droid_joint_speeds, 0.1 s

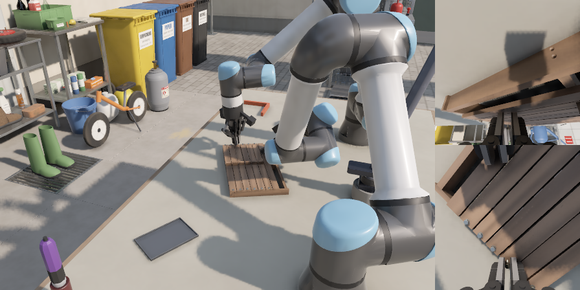R joints 20 18 114 127 95 -140, 489 -141 816, -6 -12 -99, 33 93 -13, 6. L joints 60 35 121 194 121 34, 360 -110 811, 71 -20 -68, 26 97 -1, 8. Camera 72 1046 1454, 34 -82 -47, -93 -38 -2

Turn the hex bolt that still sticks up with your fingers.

[0.00, 0.00, 0.00, 0.00, 0.00, 0.00, 1.00, 0.00, 0.00, 0.00, 0.00, 0.00, 0.00, 0.90]
